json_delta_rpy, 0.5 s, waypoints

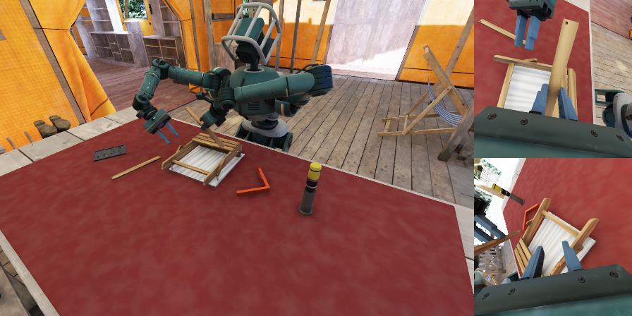R 494 -136 143, 0 79 -61, 74 -40 -53, 36. L 405 -9 196, -11 -68 -73, -99 1 14, 21. Base. Camera 996 572 598, -67 -48 -57, -57 82 -2

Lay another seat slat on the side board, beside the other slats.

{"right": {"position": {"x": 54.6, "y": -69.2, "z": -44.1}, "rotation": {"roll": -31.8, "pitch": 12.2, "yaw": -29.7}}, "left": {"position": {"x": -11.3, "y": -16.2, "z": -66.1}, "rotation": {"roll": 35.1, "pitch": 5.1, "yaw": 0.4}, "grip": 0.13}, "base": {"forward": 0.0, "left": -0.2, "turn_left": 0.0}}
